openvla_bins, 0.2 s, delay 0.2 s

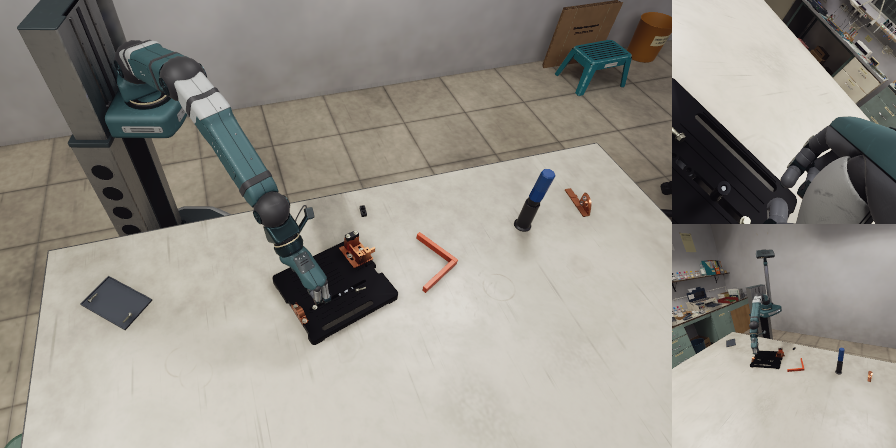R -49 163 1121, 4 64 77, 59 61 -54, 5, tips 18 32 107, 18 62 108, 6 44 74. Base. Camera 1047, 0 -65 -76

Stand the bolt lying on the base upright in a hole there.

128 128 128 128 128 128 14 128 128 128 128 128 128 128 128 128 128 128 128
